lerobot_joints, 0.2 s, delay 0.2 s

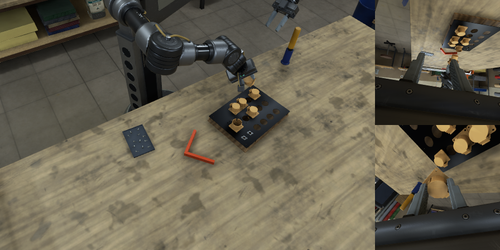R joints 91 28 -107 99 -38 2 23, 566 -49 200, 15 58 -80, -63 -57 -53, 36. L joints 96 56 -105 95 -51 42 35, 511 269 266, -12 -72 -68, 97 -23 8, 47. Torso joints 772. Base. Camera 863 -928 1047, -34 50 -80, 81 59 3
{"right_j1.pos": 91.0, "right_j2.pos": 28.4, "right_j3.pos": -106.5, "right_j4.pos": 98.8, "right_j5.pos": -37.5, "right_j6.pos": 2.2, "right_j7.pos": 22.8, "right_grip.pos": 33, "left_j1.pos": 96.4, "left_j2.pos": 56.0, "left_j3.pos": -105.4, "left_j4.pos": 95.0, "left_j5.pos": -50.9, "left_j6.pos": 42.1, "left_j7.pos": 35.2, "left_grip.pos": 43, "t1.pos": 772.1, "forward.pos": 0.0, "left.pos": 0.0, "turn_left.pos": 0.0}

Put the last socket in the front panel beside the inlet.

{"right_j1.pos": 95.8, "right_j2.pos": 18.4, "right_j3.pos": -111.7, "right_j4.pos": 88.8, "right_j5.pos": -51.3, "right_j6.pos": 3.3, "right_j7.pos": 27.3, "right_grip.pos": 24, "left_j1.pos": 105.4, "left_j2.pos": 50.8, "left_j3.pos": -112.3, "left_j4.pos": 92.5, "left_j5.pos": -62.8, "left_j6.pos": 35.0, "left_j7.pos": 25.8, "left_grip.pos": 43, "t1.pos": 772.8, "forward.pos": 0.0, "left.pos": 0.0, "turn_left.pos": 0.0}
